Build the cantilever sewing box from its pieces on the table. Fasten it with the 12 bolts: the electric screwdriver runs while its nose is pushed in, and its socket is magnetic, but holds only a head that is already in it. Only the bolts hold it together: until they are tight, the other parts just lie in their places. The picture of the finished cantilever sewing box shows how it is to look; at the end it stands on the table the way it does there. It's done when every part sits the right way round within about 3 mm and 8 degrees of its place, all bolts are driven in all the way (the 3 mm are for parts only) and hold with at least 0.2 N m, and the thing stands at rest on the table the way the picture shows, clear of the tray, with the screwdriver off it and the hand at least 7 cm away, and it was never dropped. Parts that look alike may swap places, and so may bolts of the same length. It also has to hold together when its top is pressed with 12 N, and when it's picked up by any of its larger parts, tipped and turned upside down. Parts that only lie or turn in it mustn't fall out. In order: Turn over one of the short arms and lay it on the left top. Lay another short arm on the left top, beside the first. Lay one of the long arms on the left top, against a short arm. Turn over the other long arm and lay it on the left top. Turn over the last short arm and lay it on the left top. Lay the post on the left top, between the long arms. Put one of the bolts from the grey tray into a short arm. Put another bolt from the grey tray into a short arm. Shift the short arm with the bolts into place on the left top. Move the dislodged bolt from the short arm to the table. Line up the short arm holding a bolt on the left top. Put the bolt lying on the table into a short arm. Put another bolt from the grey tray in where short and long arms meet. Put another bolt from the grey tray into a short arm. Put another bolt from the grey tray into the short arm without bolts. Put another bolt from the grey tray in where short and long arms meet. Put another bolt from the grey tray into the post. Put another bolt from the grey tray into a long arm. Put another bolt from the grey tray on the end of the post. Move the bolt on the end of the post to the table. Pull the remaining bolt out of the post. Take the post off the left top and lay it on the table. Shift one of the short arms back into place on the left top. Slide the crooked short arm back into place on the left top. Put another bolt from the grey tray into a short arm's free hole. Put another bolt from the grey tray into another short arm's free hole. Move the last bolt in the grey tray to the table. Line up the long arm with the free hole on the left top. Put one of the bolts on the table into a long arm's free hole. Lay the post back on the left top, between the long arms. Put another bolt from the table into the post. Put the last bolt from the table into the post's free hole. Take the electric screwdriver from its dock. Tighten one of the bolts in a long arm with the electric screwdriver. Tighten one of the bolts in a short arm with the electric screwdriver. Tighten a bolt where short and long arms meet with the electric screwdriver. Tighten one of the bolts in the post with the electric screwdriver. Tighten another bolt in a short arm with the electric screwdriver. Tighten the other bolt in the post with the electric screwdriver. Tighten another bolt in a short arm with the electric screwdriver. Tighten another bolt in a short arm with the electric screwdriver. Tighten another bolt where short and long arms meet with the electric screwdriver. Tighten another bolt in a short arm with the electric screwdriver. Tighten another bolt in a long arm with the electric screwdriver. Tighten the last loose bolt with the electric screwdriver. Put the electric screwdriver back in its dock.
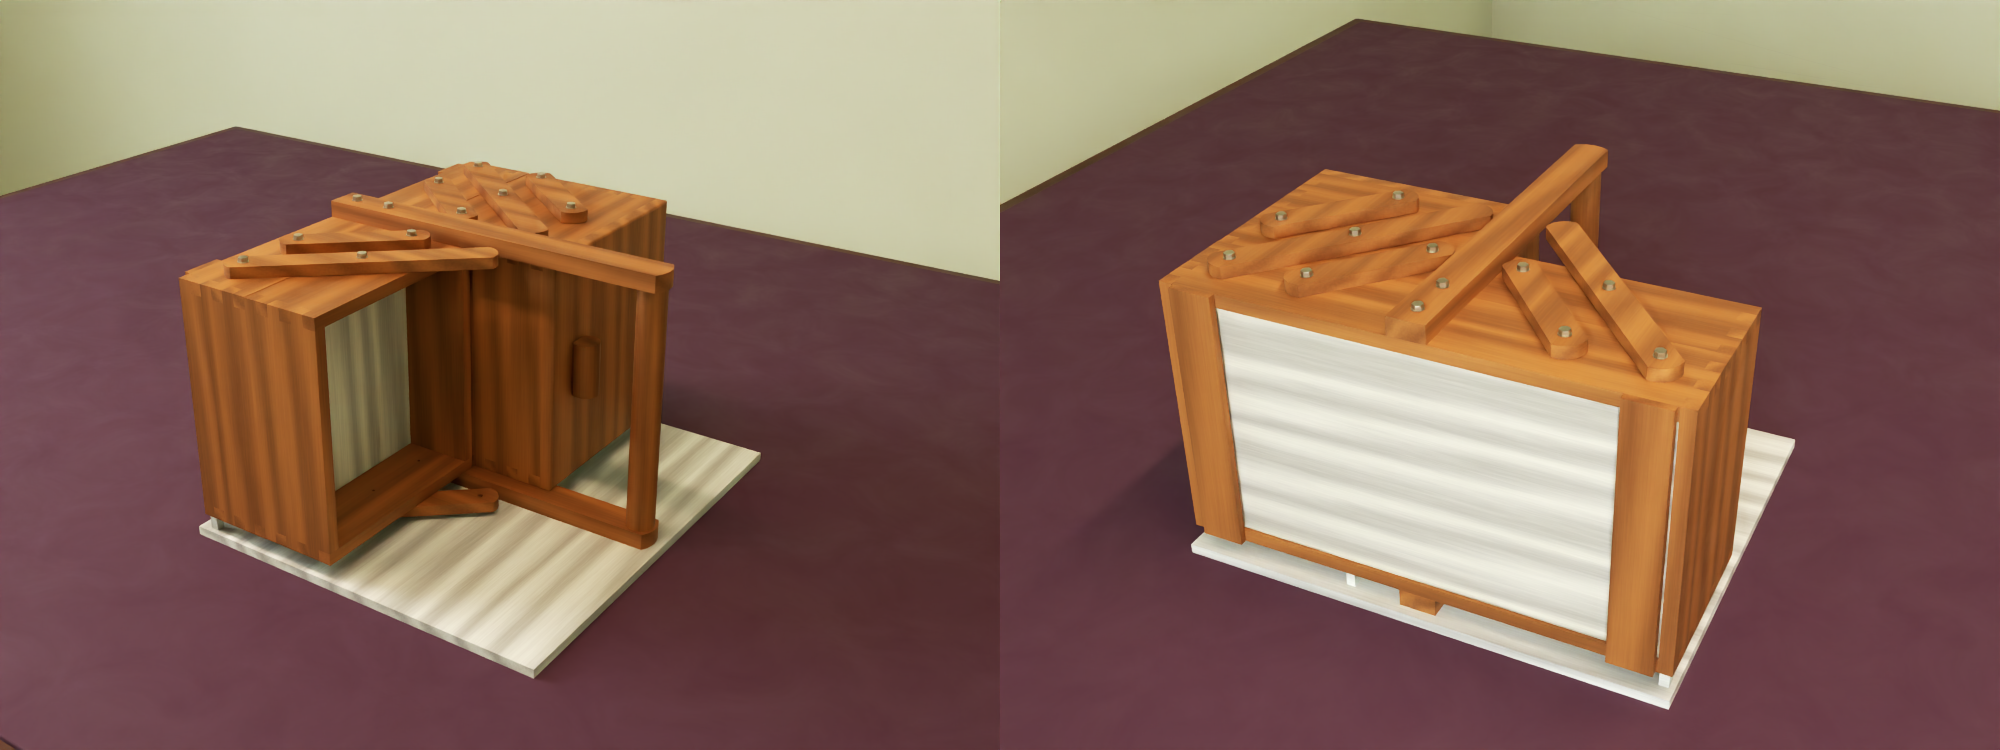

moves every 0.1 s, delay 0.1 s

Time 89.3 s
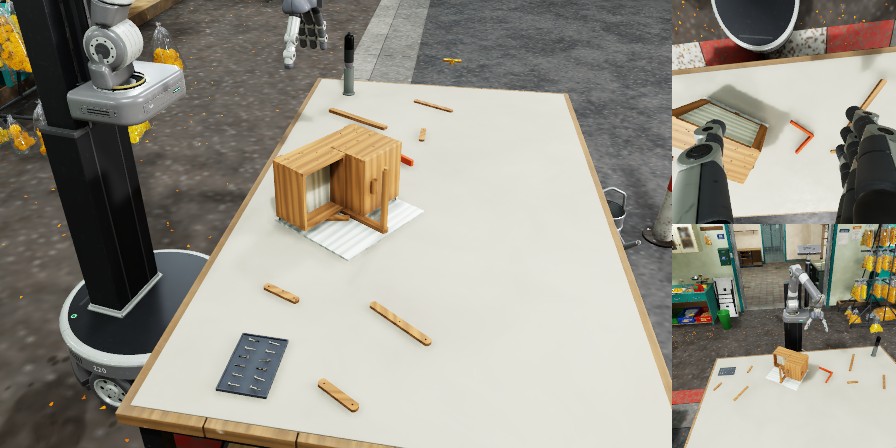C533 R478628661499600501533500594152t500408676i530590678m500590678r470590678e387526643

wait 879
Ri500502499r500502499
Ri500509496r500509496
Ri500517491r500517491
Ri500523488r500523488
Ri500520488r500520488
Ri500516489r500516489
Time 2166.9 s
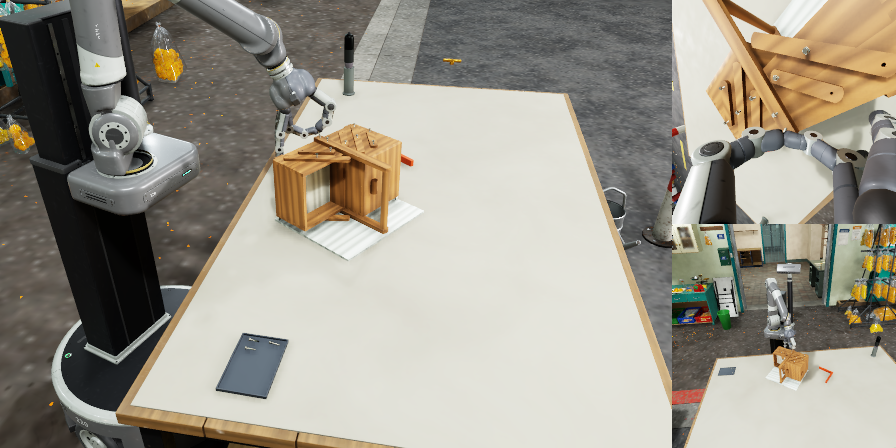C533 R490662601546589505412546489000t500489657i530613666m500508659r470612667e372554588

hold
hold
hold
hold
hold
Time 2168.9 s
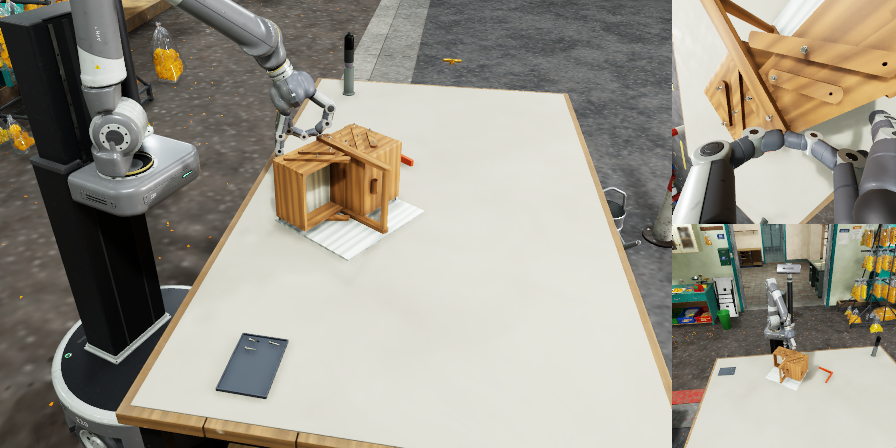C533 R489663601546589505412546489000t500489657i530613666m500509659r470612667e372555588

Rr500501499
Rt500499500i500504497m500501500r500505496
Rt500497501i500509493m500504501r500510492
Ri500511491m500504501r500511491
Rt500497501
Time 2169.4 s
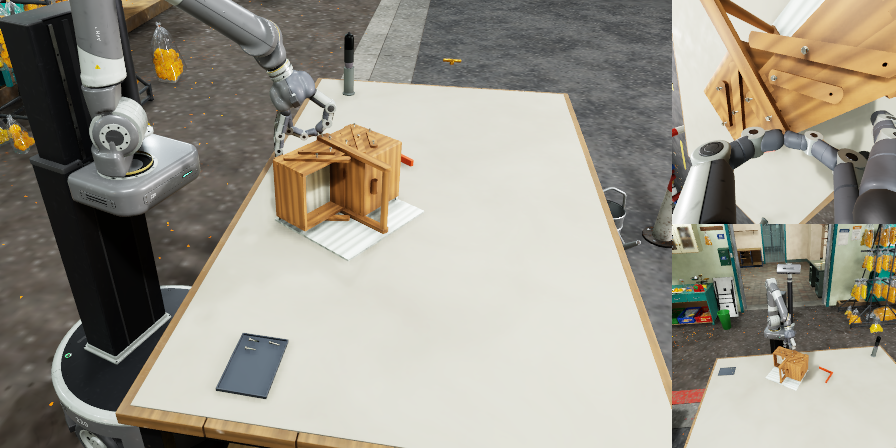C533 R490663601546589505412546489000t500488657i530616663m500509659r470616664e372555588

hold
R500500500
hold
Rt500499500
hold
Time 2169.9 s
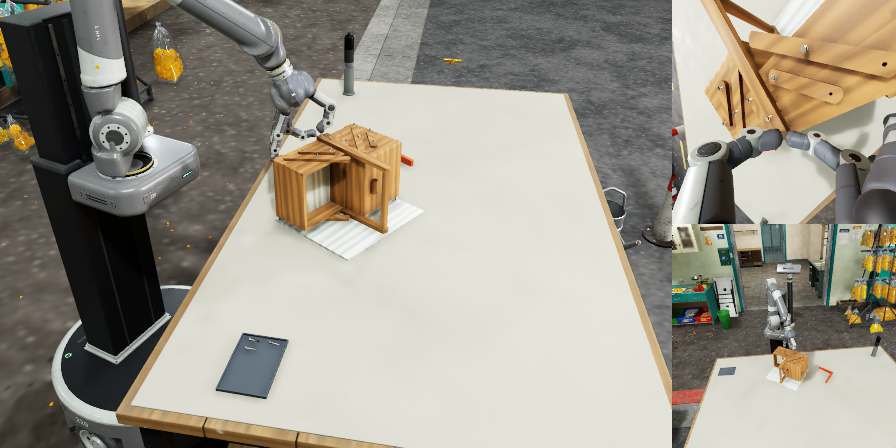C533 R489663601546589505412546489003t500486658i530624657m500512660r470624657e372555588

hold
hold
hold
hold
hold
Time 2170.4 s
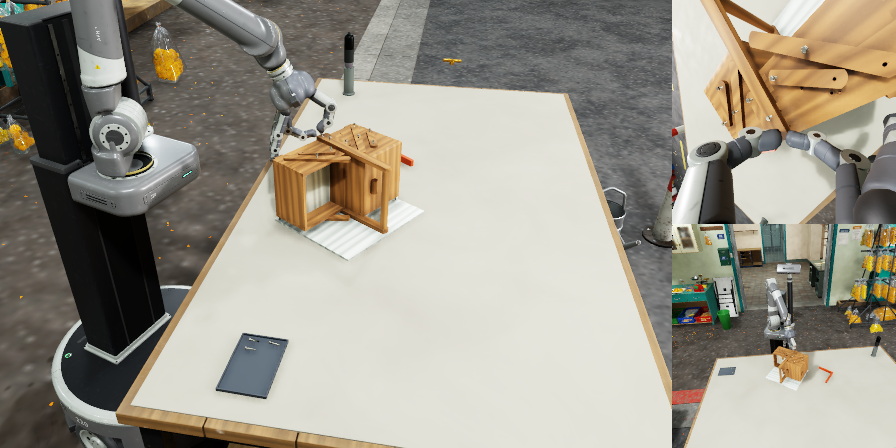C533 R489663601546589505412546489004t500485658i530624657m500512660r470624657e372555588

hold
hold
hold
hold
hold
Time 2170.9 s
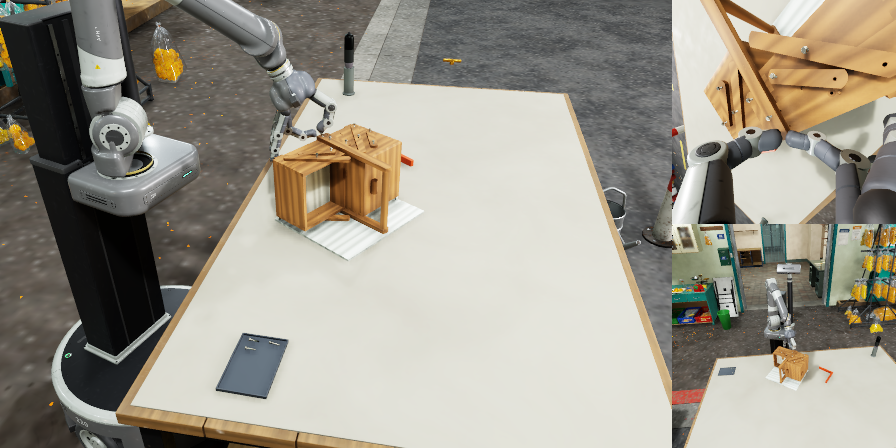C533 R489663601546589505412546489004t500485658i530624657m500512660r470624657e372555588

hold
hold
hold
hold
hold
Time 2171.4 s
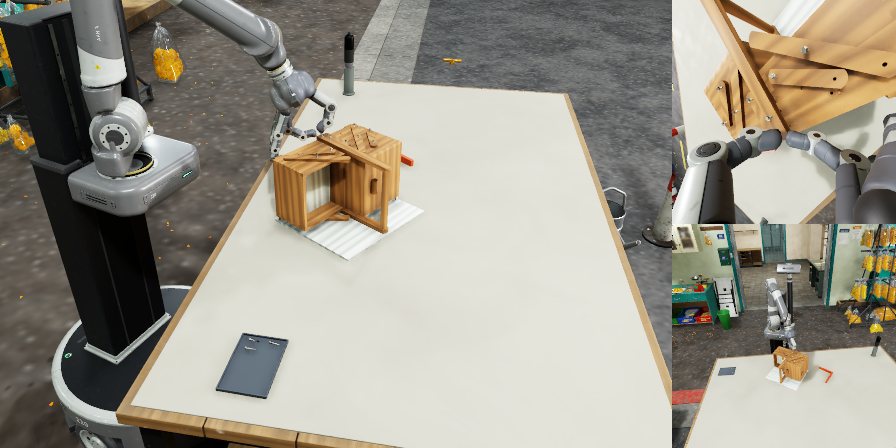C533 R489663601546589505412546489004t500485658i530624657m500512660r470624657e372555588

hold
hold
hold
hold
hold
